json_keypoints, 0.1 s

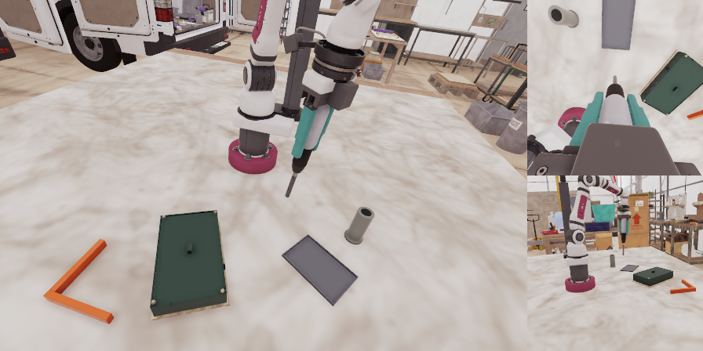R 301 165 1029, -7 -8 -99, 81 -59 -1, 34. Camera 697 155 1258, -78 -12 -62, -23 97 10
{"arm": {"points": [309.1, 175.3, 1148.6, 278.7, 181.1, 1029.6, 322.5, 149.3, 1029.2]}}

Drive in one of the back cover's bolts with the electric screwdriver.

{"arm": {"points": [325.8, 131.4, 1140.6, 307.0, 121.8, 1022.0, 323.6, 110.6, 1022.0]}}
